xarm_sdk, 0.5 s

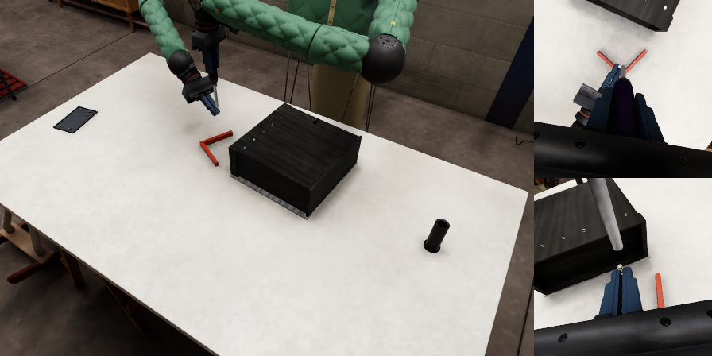R 660 -135 922, 23 83 -50, 96 -27 0, 2. L 670 -117 1106, 0 0 -100, 100 6 0, 27. Base. Camera 1525 628 1758, -59 -38 -71, -54 84 0
right.set_servo_cartesian([659.6, -135.2, 922.2, -179.9, -59.9, 74.2])
right.set_gripper_position(14)
left.set_servo_cartesian([669.9, -116.7, 1106.1, -179.8, -0.2, 93.6])
left.set_gripper_position(211)
base.move(0.0, 0.0, 0.0)

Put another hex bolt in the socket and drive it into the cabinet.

right.set_servo_cartesian([659.1, -134.6, 922.7, -180.0, -59.9, 74.3])
right.set_gripper_position(0)
left.set_servo_cartesian([674.1, -121.8, 1098.4, -180.0, 0.0, 93.6])
left.set_gripper_position(135)
base.move(0.1, -0.1, 0.0)
